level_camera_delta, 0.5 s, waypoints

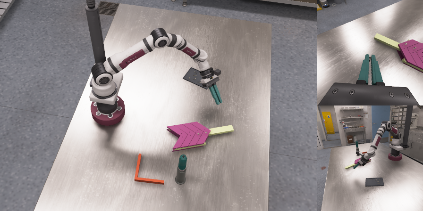R 316 1447 1109, 41 69 -59, -81 -1 -58, 6. Camera 1514, 1 80 60, 100 -1 0

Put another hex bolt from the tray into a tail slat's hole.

R451500398463503473494
